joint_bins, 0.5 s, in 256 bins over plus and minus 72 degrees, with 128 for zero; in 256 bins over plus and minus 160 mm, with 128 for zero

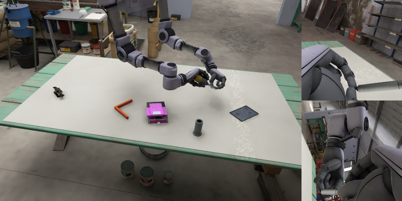R joints 10 -5 83 80 -67 -127, 538 0 214, 67 55 -49, -25 80 55, 24, tips 14 25 124, 22 64 125, 5 64 125, -12 59 122, -31 59 109. L joints 11 -7 76 44 -36 -2, 588 75 147, 24 -73 -64, -97 -18 -16, 0, tips 16 -40 108, 21 -51 110, 5 -44 66, -12 -42 58, -28 -39 53. Torso joints 605. Base. Camera 986 -999 827, -52 63 -58, 76 65 1

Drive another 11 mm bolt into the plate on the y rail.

128 128 128 128 128 128 25 128 128 128 128 128 128 128 128 128 128 128 128 128 128 128 128 128 128 128 128 128 0 128 128 128 128 128 128 128 128 129 128 128 128 128 127 129 128 128 128 128
